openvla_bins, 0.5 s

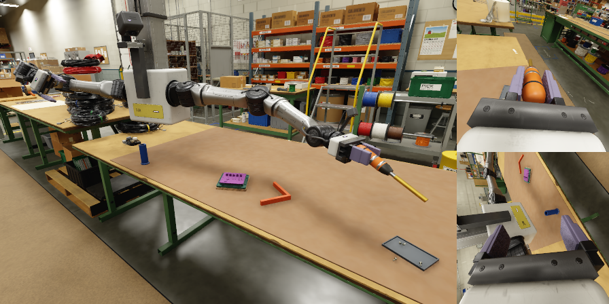R -804 -289 1163, 85 52 -3, -52 85 8, 92. L 391 11 686, 49 37 -79, -87 19 -45, 31. Base. Camera 537, -2 -94 -35

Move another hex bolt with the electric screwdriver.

128 128 128 128 128 128 250 139 124 132 125 122 123 0 128 128 128
